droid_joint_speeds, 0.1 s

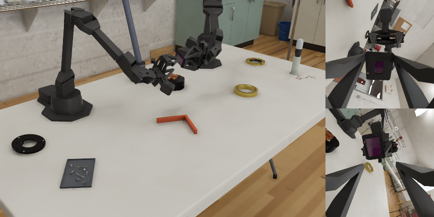R joints 26 11 121 109 71 -16, 365 -118 208, 1 100 0, 50 -1 87, 60. L joints 45 26 95 110 55 -12, 352 -45 205, -9 -99 -6, 41 -9 91, 51. Camera 1310 -1138 703, -63 63 -45, 70 71 2

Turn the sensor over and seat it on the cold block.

[0.00, 0.00, 0.00, 0.00, 0.00, 0.00, 0.09, -0.09, 0.12, 0.00, 0.36, -0.01, 0.00, 0.30]
